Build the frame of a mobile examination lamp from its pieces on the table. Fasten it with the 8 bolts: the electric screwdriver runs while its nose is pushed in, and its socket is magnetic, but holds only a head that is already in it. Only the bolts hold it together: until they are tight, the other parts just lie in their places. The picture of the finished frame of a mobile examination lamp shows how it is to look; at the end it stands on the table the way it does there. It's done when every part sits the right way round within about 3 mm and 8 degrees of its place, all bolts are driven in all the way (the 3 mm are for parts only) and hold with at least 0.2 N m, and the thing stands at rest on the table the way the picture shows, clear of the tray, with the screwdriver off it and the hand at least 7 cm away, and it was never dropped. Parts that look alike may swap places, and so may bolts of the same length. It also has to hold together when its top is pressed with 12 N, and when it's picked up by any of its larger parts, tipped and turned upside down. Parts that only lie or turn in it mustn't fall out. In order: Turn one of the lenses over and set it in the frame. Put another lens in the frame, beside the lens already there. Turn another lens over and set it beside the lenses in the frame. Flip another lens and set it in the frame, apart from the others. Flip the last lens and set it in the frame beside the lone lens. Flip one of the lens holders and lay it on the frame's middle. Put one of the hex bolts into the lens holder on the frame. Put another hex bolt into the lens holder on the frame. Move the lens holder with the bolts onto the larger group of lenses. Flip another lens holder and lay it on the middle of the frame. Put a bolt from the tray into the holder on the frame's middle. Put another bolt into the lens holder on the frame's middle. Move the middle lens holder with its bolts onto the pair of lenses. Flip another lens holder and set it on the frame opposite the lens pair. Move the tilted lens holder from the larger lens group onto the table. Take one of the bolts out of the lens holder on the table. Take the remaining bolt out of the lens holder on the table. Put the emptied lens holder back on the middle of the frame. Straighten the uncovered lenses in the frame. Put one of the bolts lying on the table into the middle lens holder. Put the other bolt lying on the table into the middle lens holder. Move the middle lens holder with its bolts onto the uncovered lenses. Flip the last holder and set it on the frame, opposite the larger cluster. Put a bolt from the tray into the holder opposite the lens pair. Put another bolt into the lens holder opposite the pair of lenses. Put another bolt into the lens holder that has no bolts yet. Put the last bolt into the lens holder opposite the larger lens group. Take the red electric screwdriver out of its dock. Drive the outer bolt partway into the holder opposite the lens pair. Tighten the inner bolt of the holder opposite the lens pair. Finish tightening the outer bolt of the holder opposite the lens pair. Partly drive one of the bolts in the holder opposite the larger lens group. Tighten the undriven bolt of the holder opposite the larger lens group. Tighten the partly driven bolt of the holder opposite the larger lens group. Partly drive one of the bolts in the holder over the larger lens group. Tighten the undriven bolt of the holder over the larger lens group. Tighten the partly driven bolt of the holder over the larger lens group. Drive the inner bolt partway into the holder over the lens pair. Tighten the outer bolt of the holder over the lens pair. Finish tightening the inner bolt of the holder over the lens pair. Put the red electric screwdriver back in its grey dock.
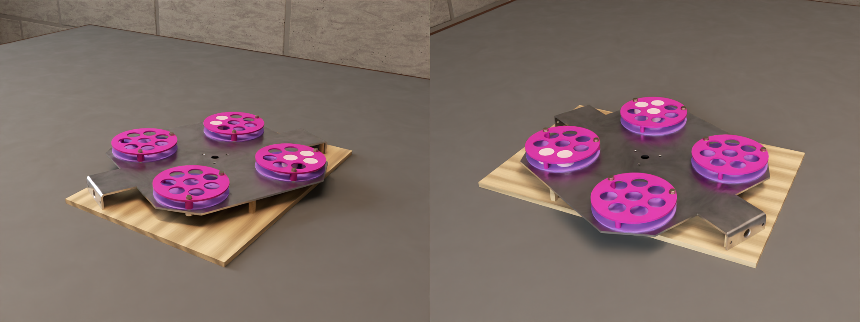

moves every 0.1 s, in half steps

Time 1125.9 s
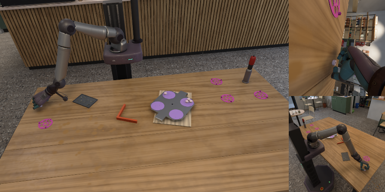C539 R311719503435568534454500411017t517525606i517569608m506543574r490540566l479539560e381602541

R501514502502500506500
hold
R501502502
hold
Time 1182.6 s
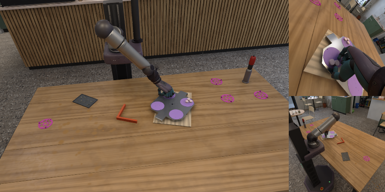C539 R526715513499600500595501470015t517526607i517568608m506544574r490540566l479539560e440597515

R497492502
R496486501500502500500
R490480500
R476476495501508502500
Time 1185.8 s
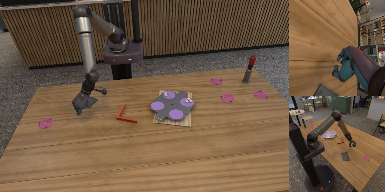C539 R396707473471591528460515409007t517531606i518563608m506543574r490540566l479539560e410581534

R369496459499546513500
R369496459501546514500
R369496459499546516500
R370496461499546516500
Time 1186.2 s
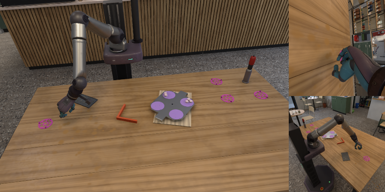C539 R373706466472589536435510424007t518531606i518563608m506543574r490540566l479539560e405589531

R370496461498546514500
R371496462498546514500
R373496464498544514500
R385498467498540514500
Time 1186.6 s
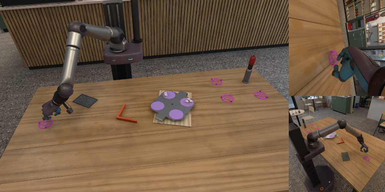C539 R352706461476588542418505443007t518531606i518563608m506543574r490540566l479539560e400600526

R400498474498534511500
R424498481499526508500
R446496487499518506500
R468496493499512506500
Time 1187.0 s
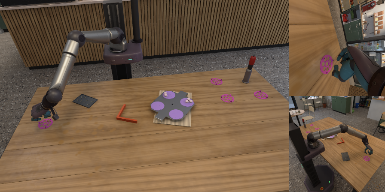C539 R340706457478587545411501455007t518531606i518563608m506543574r490540566l479539560e397612522

hold
R496498501500502503500
hold
hold
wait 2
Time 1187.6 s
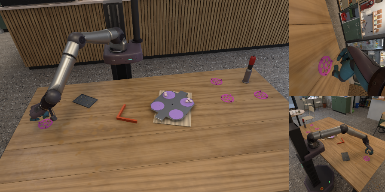C539 R339706457478586545410500457007t518531606i518563608m506543574r490540566l479539560e397614521

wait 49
R502502499503500500500
R503508498508500504500
R506522491516500508500
R509536486525500514500
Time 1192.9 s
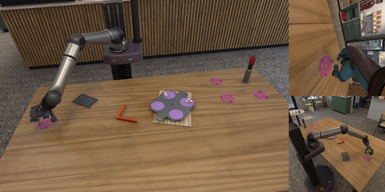C539 R339707457477585548410500457007t518531606i518563608m506543574r490540566l479539560e398618520

R511546485531502515500
R511552485532502517500
R509548489527502513500
R508544494517500510500
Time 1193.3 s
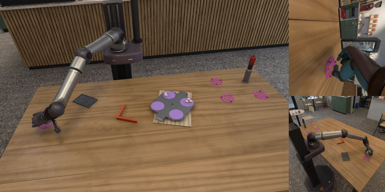C539 R340714454471574561409500458007t518531606i518563608m506543574r490540566l479539560e405638514

R507536500
R504528502
R502518503
R501512502
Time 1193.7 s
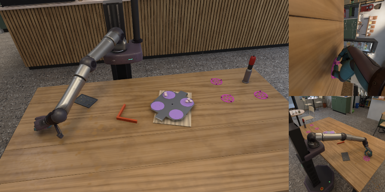C539 R341719454470571564410500457007t518531606i518563608m506543574r490540566l479539560e408649513

R501504502
hold
hold
hold
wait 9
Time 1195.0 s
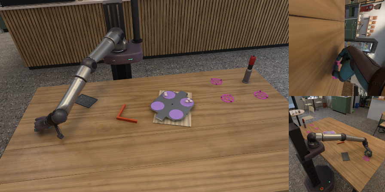C539 R341720454469571564410499457007t518531606i518563608m506543574r490540566l479539560e409651513

R502496506
hold
R501496504
hold
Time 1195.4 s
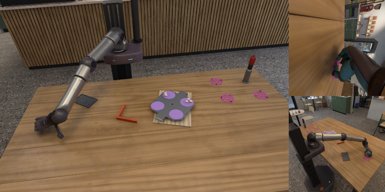C539 R341720454469571564410499457007t518531606i518563608m506543574r490540566l479539560e408649513

hold
hold
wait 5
Rt500505500i501495500
hold
